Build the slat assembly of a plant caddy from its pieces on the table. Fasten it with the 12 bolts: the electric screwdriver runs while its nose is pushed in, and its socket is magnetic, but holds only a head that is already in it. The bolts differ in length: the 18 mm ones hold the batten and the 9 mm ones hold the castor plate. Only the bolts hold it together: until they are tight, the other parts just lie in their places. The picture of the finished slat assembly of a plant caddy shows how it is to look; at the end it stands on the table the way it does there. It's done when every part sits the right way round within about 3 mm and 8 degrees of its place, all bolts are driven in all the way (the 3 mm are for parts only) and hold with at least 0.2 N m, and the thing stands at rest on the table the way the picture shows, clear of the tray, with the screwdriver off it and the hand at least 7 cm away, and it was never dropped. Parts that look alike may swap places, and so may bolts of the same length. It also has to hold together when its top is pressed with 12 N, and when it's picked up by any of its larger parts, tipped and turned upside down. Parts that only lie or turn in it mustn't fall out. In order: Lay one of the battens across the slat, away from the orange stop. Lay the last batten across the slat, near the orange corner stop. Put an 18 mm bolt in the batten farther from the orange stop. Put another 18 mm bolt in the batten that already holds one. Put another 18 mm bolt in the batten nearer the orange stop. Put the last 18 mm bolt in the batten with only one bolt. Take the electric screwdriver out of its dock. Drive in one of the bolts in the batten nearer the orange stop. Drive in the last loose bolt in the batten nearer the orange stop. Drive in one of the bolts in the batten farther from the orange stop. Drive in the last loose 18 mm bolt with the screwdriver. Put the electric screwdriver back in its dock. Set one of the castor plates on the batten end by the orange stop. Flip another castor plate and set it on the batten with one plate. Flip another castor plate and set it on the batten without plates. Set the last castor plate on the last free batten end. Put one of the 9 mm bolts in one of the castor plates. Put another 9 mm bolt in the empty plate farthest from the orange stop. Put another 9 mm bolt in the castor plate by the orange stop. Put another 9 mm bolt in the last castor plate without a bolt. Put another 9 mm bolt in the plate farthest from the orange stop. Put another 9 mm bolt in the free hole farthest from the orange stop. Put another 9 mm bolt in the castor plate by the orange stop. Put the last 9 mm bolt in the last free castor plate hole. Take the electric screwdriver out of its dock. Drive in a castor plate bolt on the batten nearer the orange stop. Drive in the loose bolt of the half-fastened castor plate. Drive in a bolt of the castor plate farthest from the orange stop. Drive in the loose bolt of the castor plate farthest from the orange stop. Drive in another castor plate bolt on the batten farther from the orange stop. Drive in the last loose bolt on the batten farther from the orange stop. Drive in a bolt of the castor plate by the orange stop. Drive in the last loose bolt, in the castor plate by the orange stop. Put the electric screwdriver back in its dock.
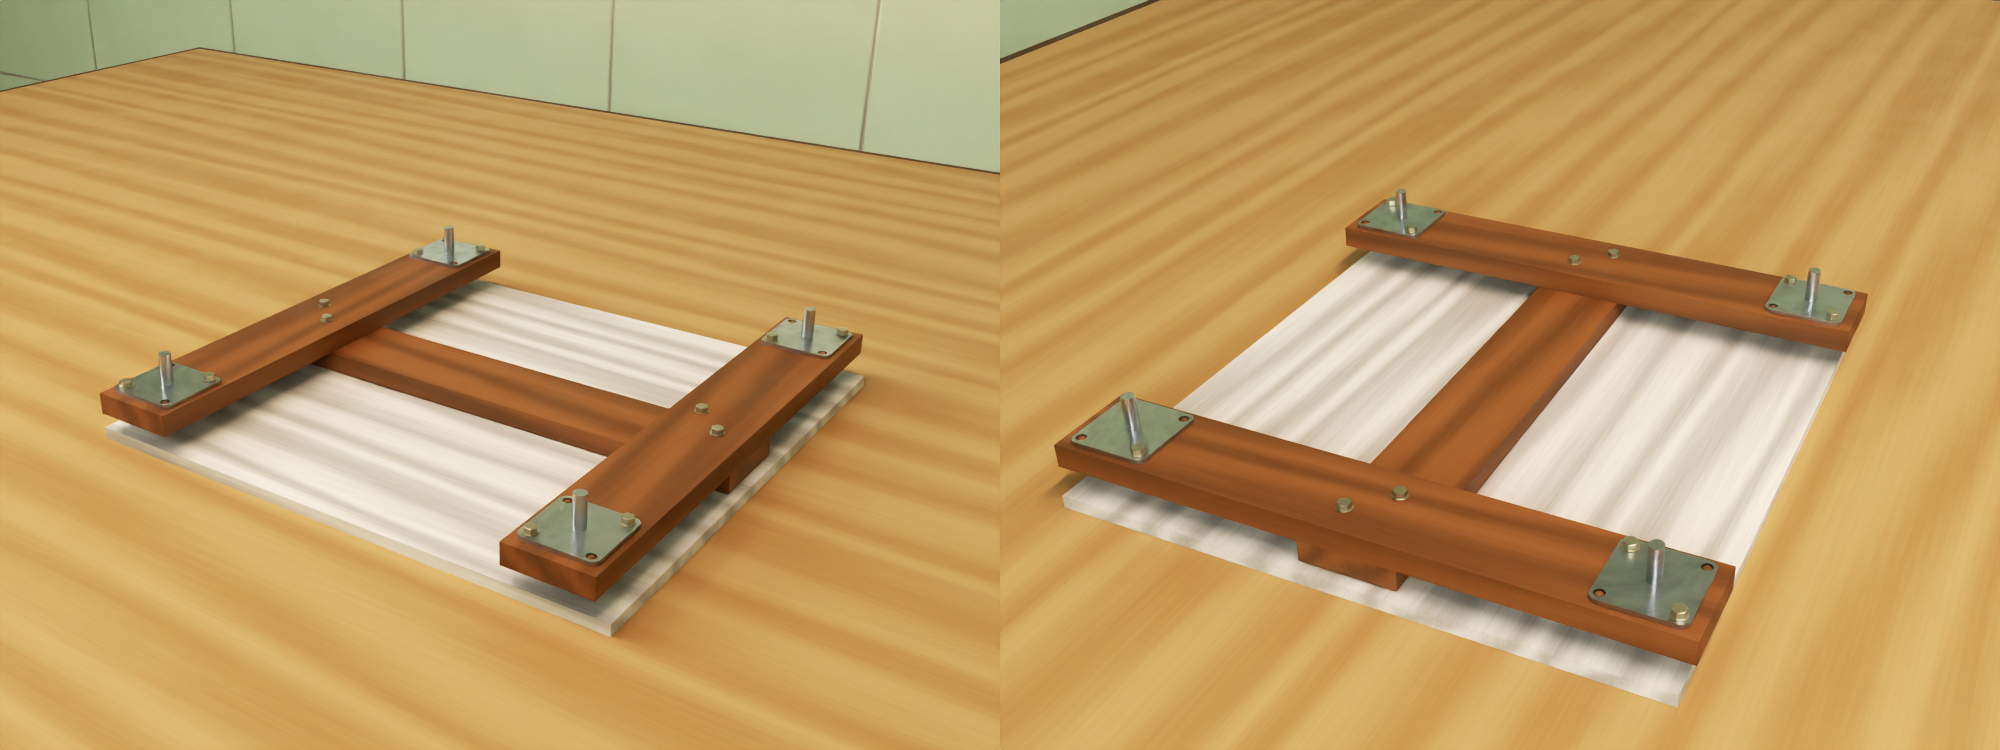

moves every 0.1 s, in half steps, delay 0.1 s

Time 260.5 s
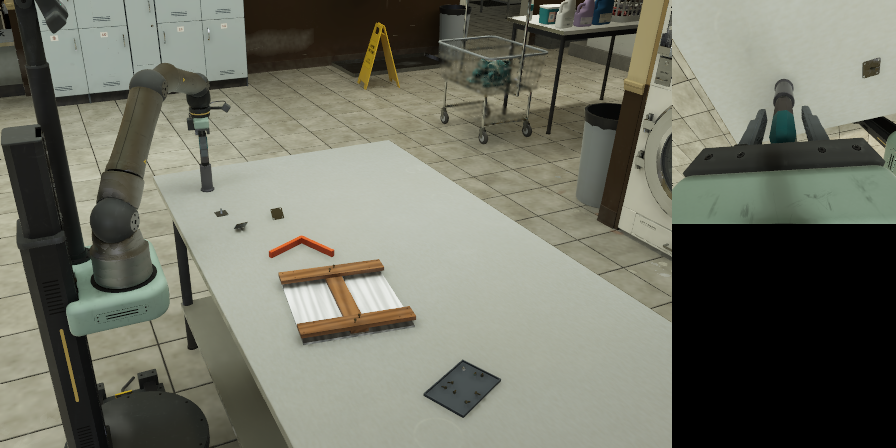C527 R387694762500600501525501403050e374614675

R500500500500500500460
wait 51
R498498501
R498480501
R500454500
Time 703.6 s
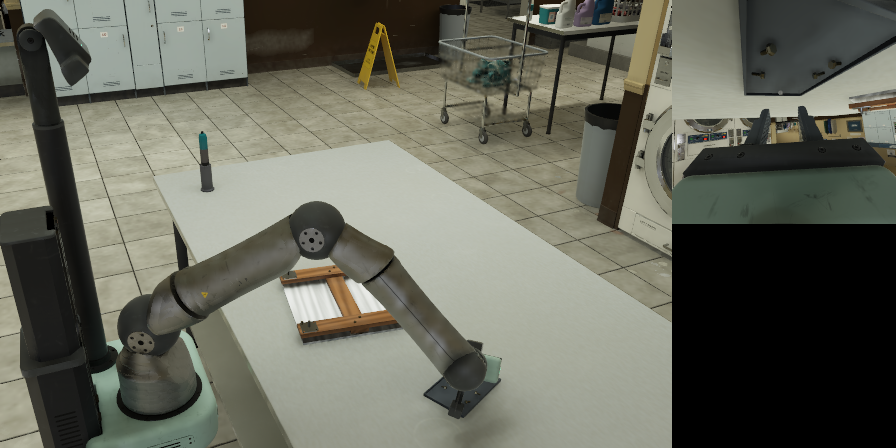C527 R576719521530554579407500536040e494627491

R502510499
hold
hold
hold
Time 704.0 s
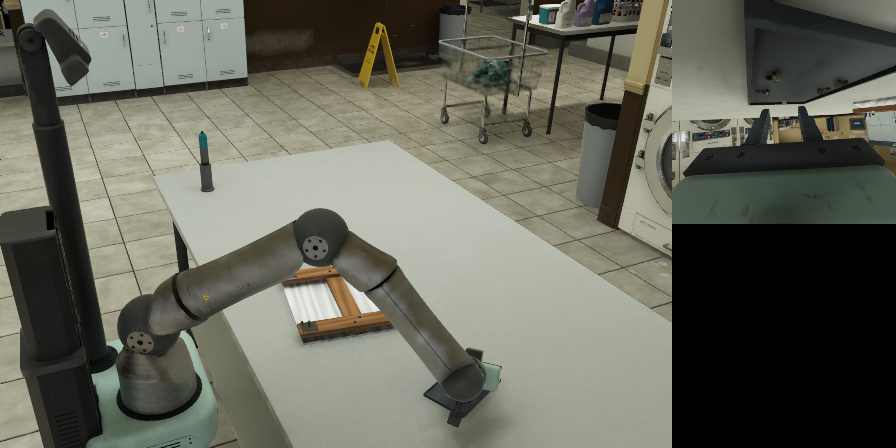C527 R576721520532552579407500537040e495628490

hold
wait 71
R500500500500500500473
hold
hold
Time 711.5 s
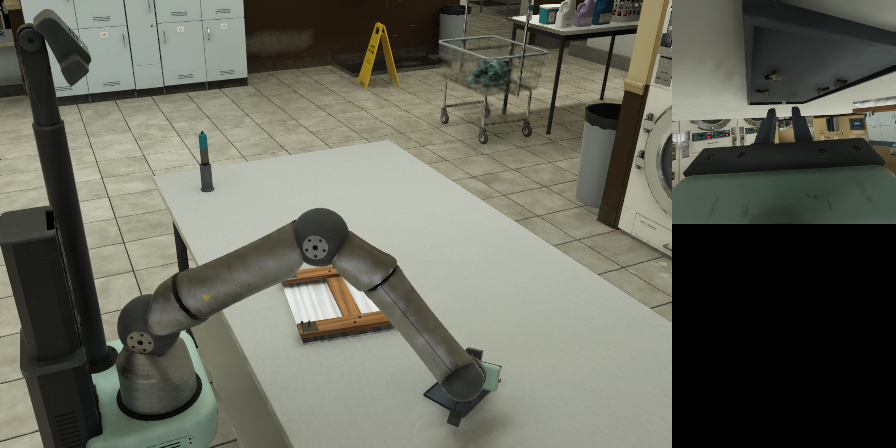C527 R576721520532553579407500537013e495628490

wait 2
R500500504
R502500508498504501500
R501500511
R502502508500504500500
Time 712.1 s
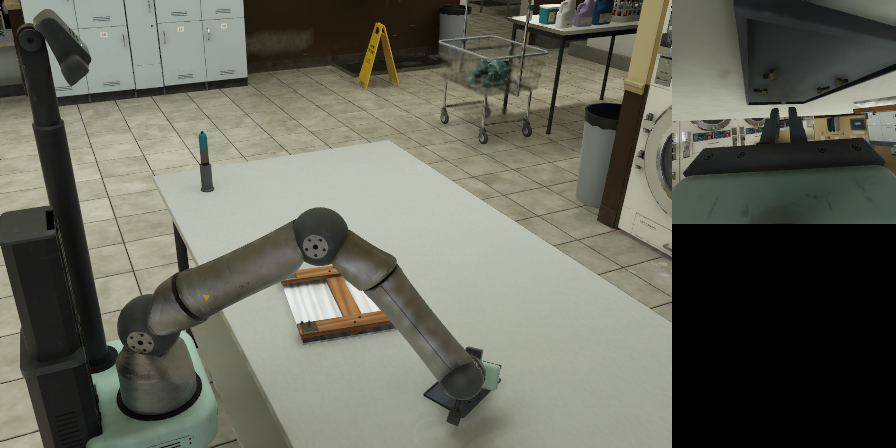C527 R577721521533553578408500539013e495627491

R501506502
R500508500
R500506500
R500506500
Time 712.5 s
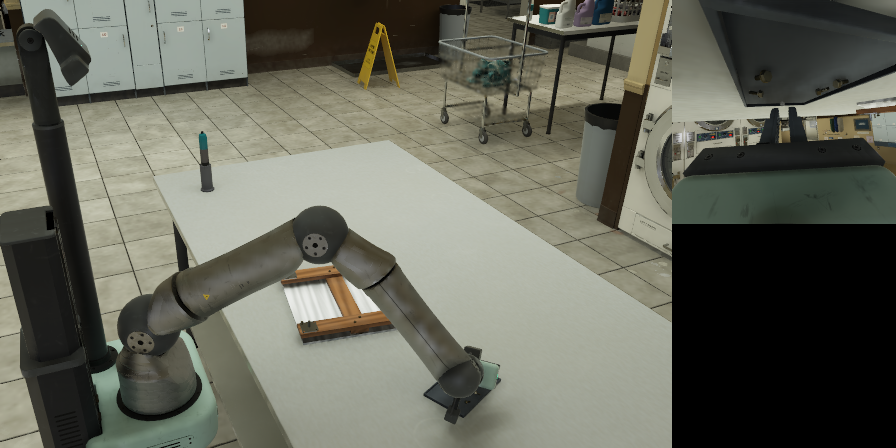C527 R577723522534553578408500540013e495628491

R500506500
R500506500
hold
R499502498
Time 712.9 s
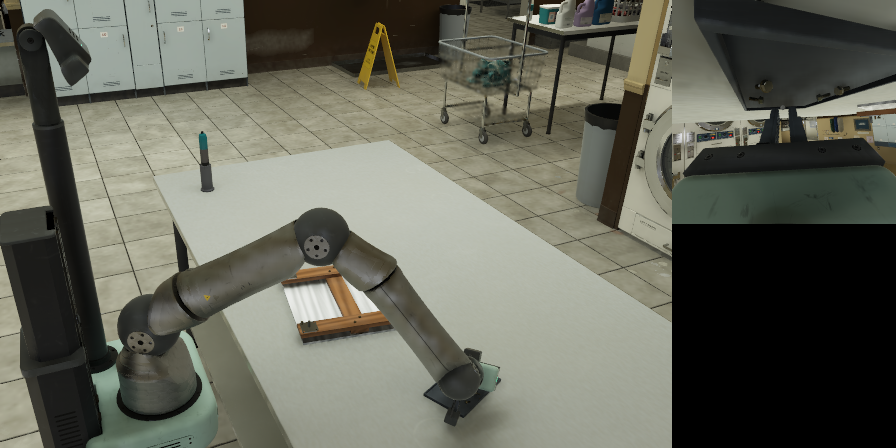C527 R577724523534553578408500540013e495628491

R500502500
R500502500
R500502500
R500502500
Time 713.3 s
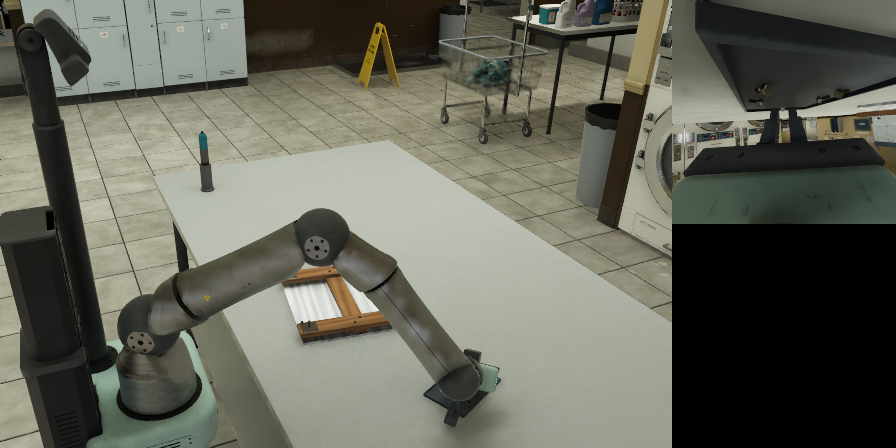C527 R577724522534553578408500540013e495629491

R500502500
R500502500
R500504500
R500500500
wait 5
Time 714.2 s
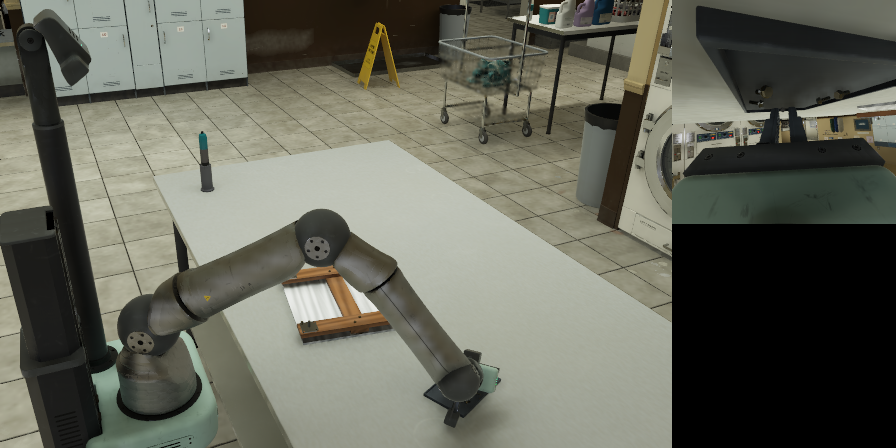C527 R577724522534553578408500540013e495629491

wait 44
R500500500500500500487
hold
hold
hold
R498492501498496501500
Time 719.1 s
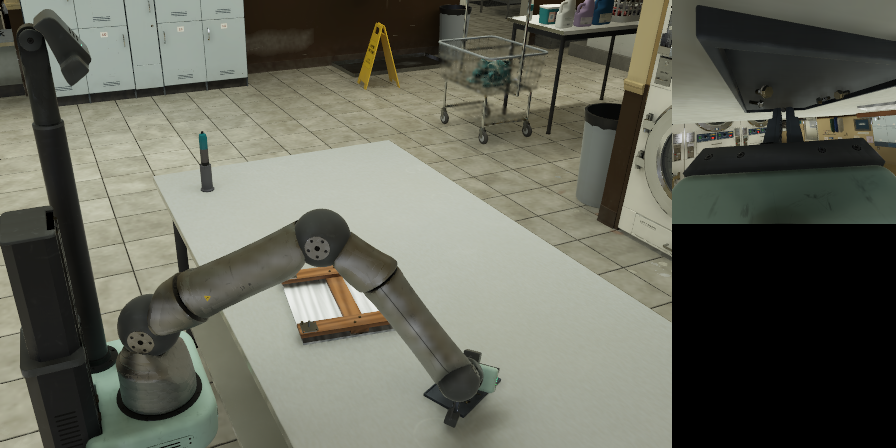C527 R577724522534553578408500540006e495629491

R499470503494490501500
R500446509490476503500
R496430518480456506500
R490432528473442505500
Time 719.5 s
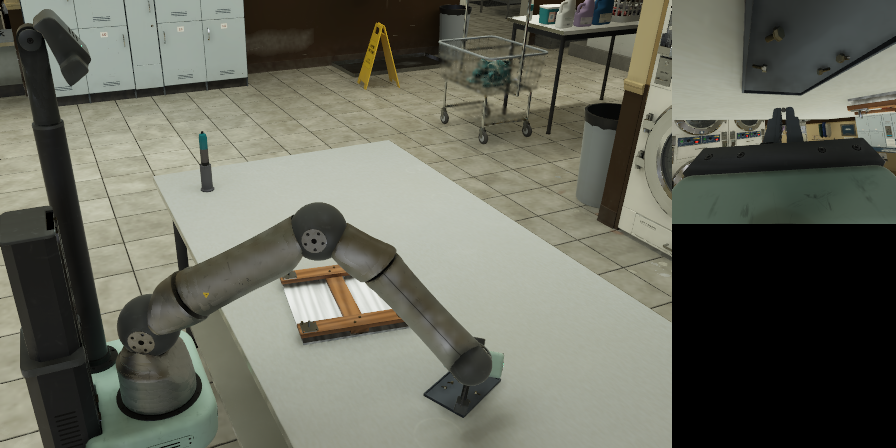C527 R576714524517561578402501521006e494626495

R480452544470436503500
R475476556468436499500
R473488569469436494500
R469496571472436490500
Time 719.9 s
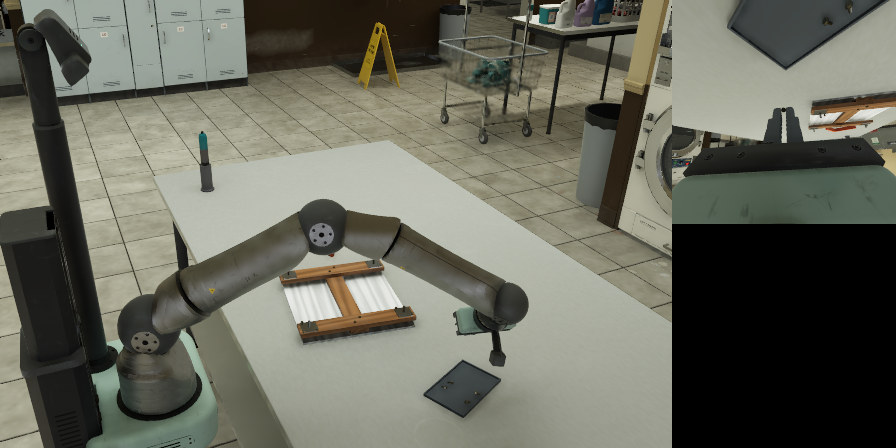C527 R571706536483578560404501472006e496631506

R468498571474436489500
R466498572475436486500
R466498572476436481500
R465498571479438477500
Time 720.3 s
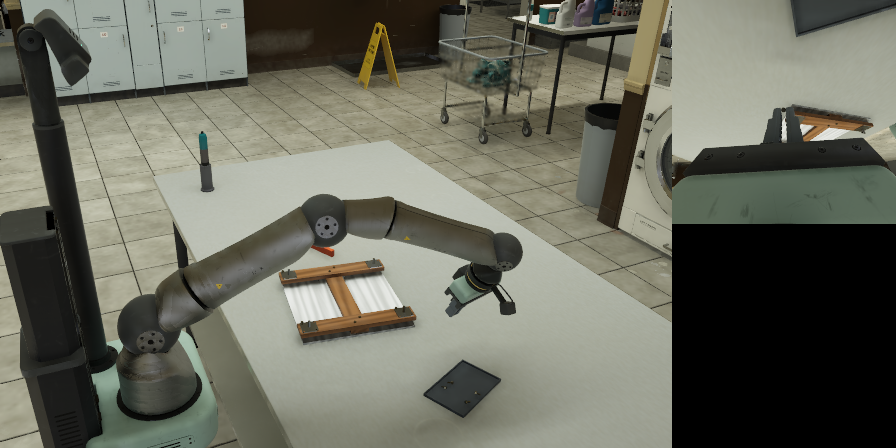C527 R565706551470589535425501434006e496634518

R464498569482438475500
R462500570484436474500
R464502569488436473500e445468563
R468500567491438471500
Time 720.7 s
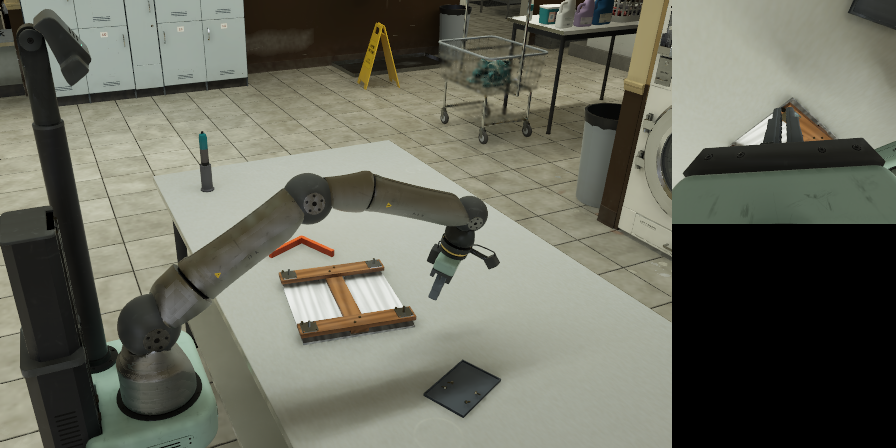C527 R557706566478597509466501406006e487629533

R467500565496438471500
R465500566499438469500
R465500566504438469500
R465498566507436471500
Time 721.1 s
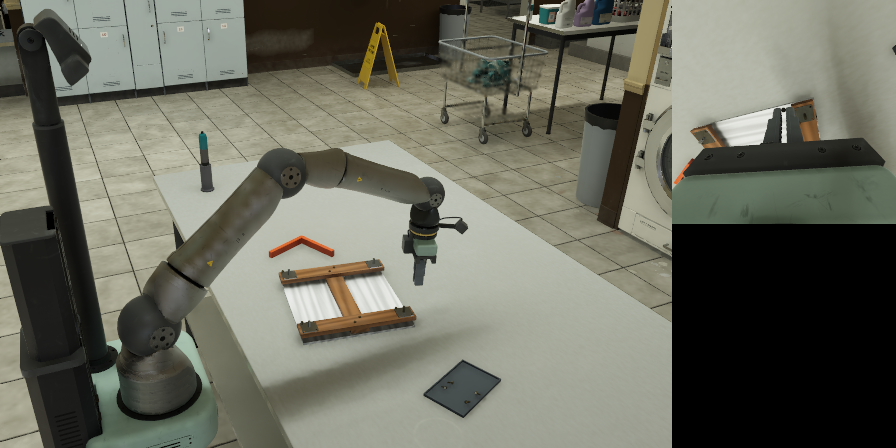C527 R548706583502600502520501402006e471618543

R467500565510436472500
R468500564515438472500
R468502564518438475500
R471502565520438478500
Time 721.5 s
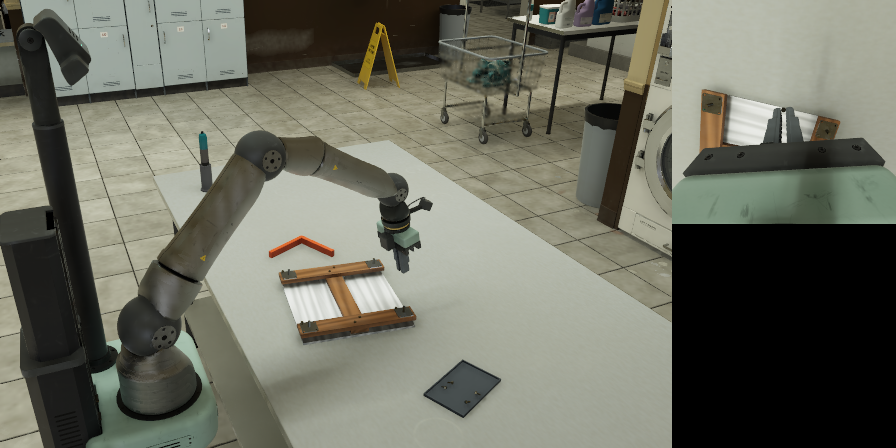C527 R542706596518597515560501420006e464611542

R471502565522436482500
R470500563526438484500
R472502558526442489500
R477508551525448491500
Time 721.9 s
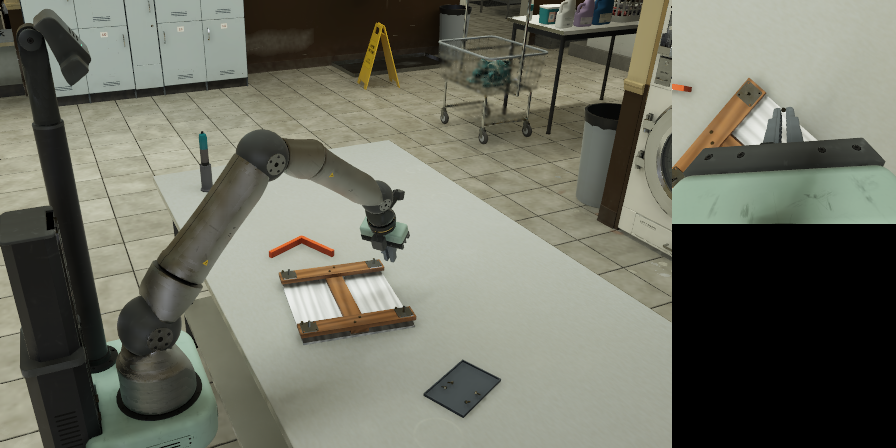C527 R534706612517589543593500462006e469609531

R483516541522456495500
R488526529517464498500
R492536523515468499500
R493536517513474500500
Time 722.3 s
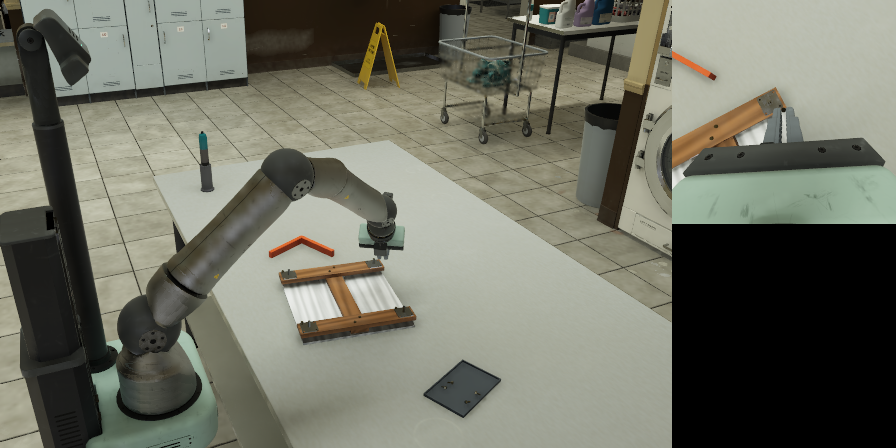C527 R531712619505582558600500492006e482617524

R497528511510484502500
R497518506507490501500
R499510503
hold
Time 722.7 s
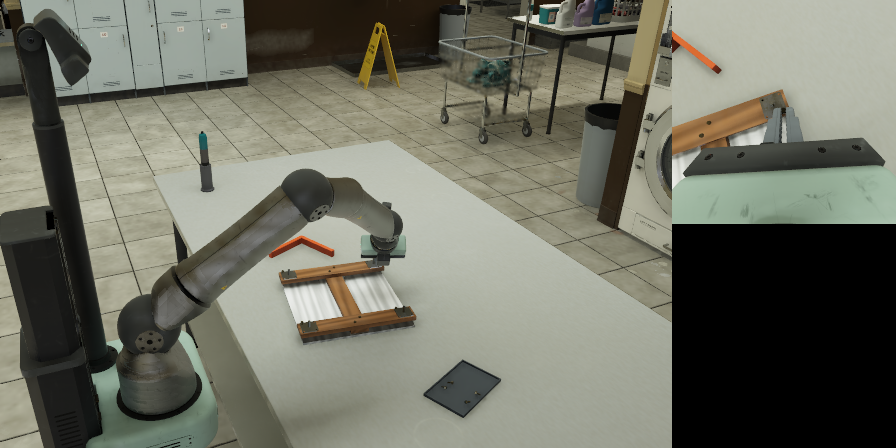C527 R530716621499578562600500501006e487622521

R498500501
hold
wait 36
R501506502496498502500
R500512504494498506500
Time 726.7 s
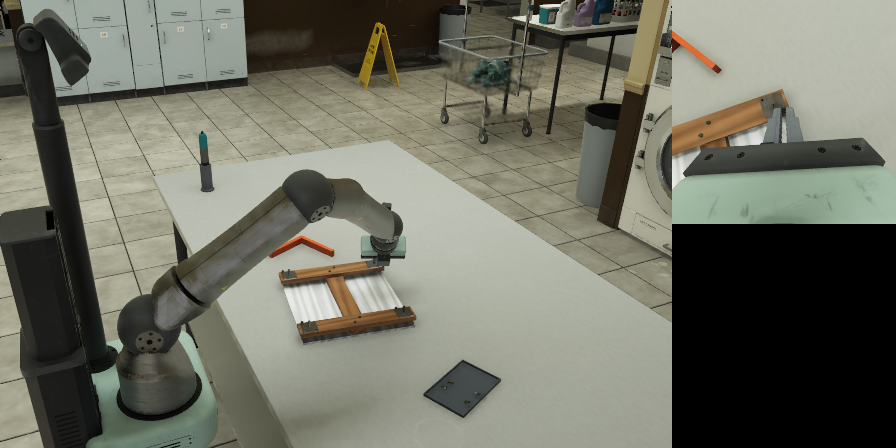C527 R530716621499578562600501501006e488623521

R497512504
R500508500
R500504500
R500504500
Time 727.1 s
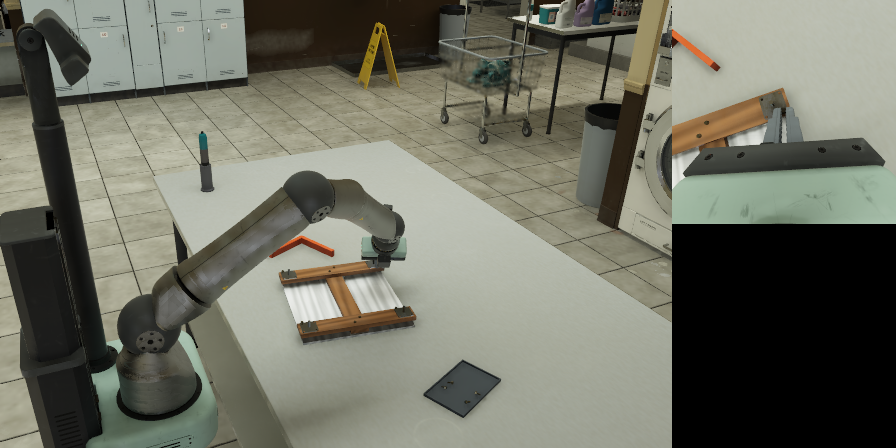C527 R530719621497580560600503502006e488624523

hold
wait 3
R499502498
hold
R501502497
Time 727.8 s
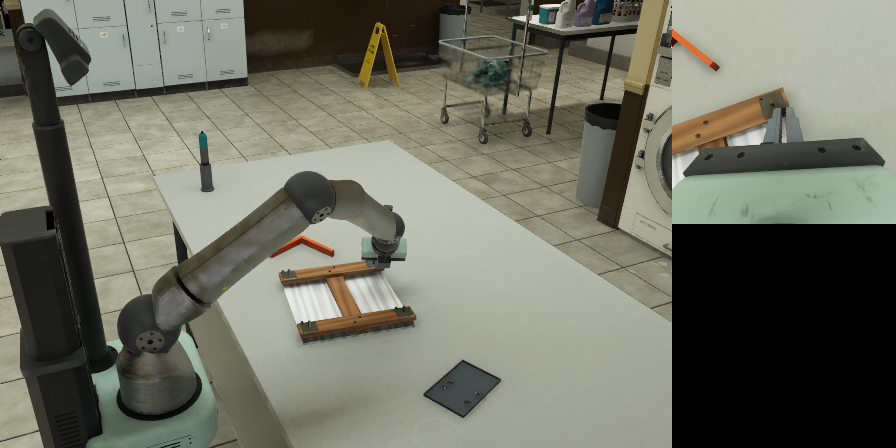C527 R530719621497580560600503501006e488624522

R501502497
R499502498
R499502498
R501502497
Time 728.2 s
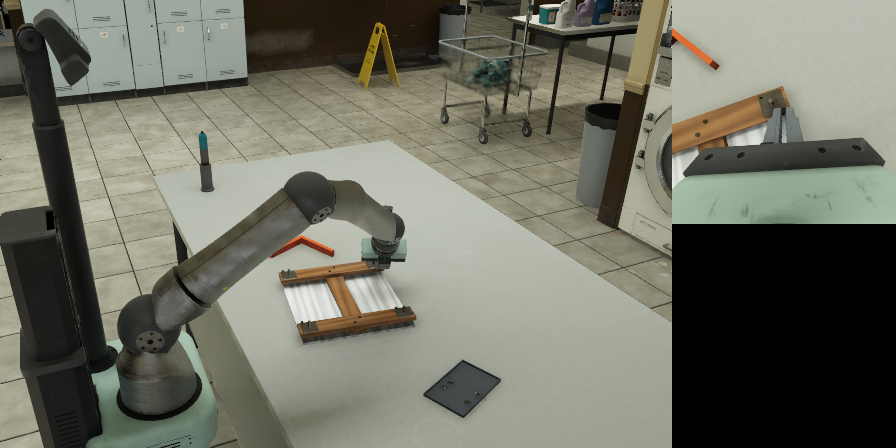C527 R530719621497580560600503501006e488624522

R501502497498500501500
R501502497489500501500
R499502498479500500500
R500504500472500499500
R500504500472500499500
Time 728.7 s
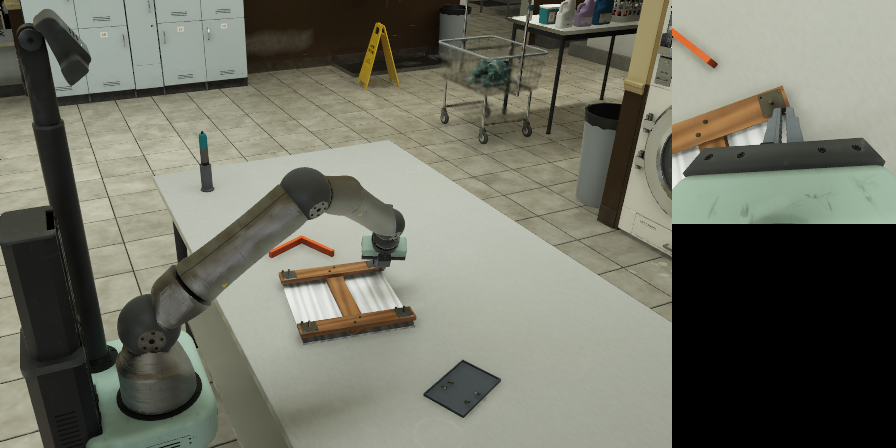C527 R530719621497584554600503501006e486623527

R500504500475500500500
R500502500475500500500
R501504502482500500500
R500506500493500499500
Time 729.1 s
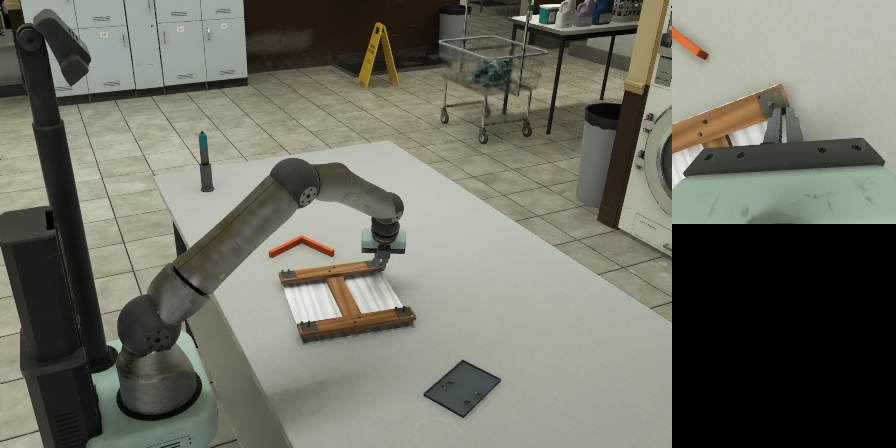C527 R530719621497594534600503501006e479624540

R500506500497500499500
R500504500
hold
hold
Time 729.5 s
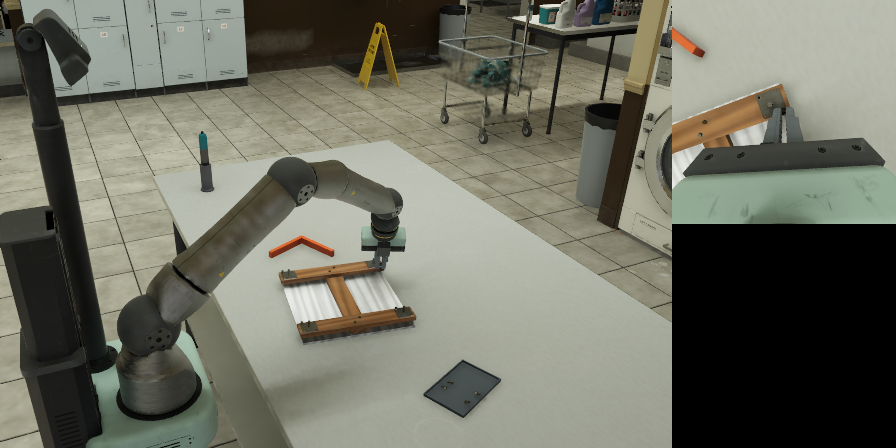C527 R530719621497595532600503501006e479624540

hold
hold
Re517508484
hold
